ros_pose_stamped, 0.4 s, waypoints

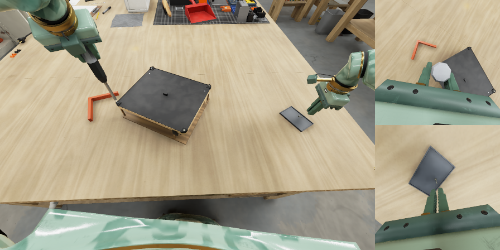R 590 -466 811, 0 -1 -100, 100 -9 0, 6. L 530 317 1042, 44 24 -87, 48 -88 0, 28. Base. Camera 172 7 1276, 54 5 -84, 9 -100 0
right_pose: {position: {x: 0.5905, y: -0.4657, z: 0.8106}, orientation: {x: 0.739, y: 0.674, z: -0.003, w: 0.001}}
right_gripper: {position: 0.0062}
left_pose: {position: {x: 0.5304, y: 0.3171, z: 1.0415}, orientation: {x: -0.936, y: -0.241, z: -0.249, w: 0.062}}
left_gripper: {position: 0.0285}
base: {forward: 0.0000, left: 0.0000, turn_left: 0.000}

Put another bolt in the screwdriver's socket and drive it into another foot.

right_pose: {position: {x: 0.5904, y: -0.4658, z: 0.8106}, orientation: {x: 0.739, y: 0.674, z: -0.003, w: 0.001}}
right_gripper: {position: 0.0081}
left_pose: {position: {x: 0.5308, y: 0.3171, z: 1.0358}, orientation: {x: -0.936, y: -0.241, z: -0.249, w: 0.062}}
left_gripper: {position: 0.0000}
